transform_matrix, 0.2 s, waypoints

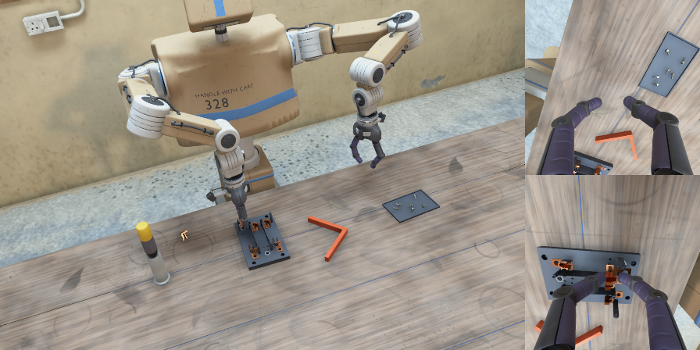R 335 -83 69, -1 2 -100, -100 -1 1, 15, tips 0 -17 146, 0 15 146. L 308 342 132, 0 0 -100, 87 50 0, 32, tips 0 24 146, 0 -24 147. Base. Camera 1373 -214 1025, -78 16 -61, 29 95 -12
right matrix: 0.010 -1.000 -0.007 0.335 -1.000 -0.010 0.019 -0.083 -0.019 0.007 -1.000 0.069; gripper: 0.015; thumb: 0.000 -0.017 0.146; index: 0.000 0.015 0.146
left matrix: -0.497 0.868 0.003 0.308 0.868 0.497 0.001 0.342 -0.001 0.003 -1.000 0.132; gripper: 0.032; thumb: 0.000 0.024 0.146; index: 0.000 -0.024 0.147
base: 0.000 0.000 0.000

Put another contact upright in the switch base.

right matrix: 0.012 -1.000 -0.001 0.336 -1.000 -0.012 0.014 -0.083 -0.014 0.001 -1.000 0.054; gripper: 0.000; thumb: 0.000 -0.015 0.145; index: 0.000 0.012 0.145
left matrix: -0.497 0.868 0.003 0.309 0.868 0.497 0.000 0.342 -0.001 0.002 -1.000 0.132
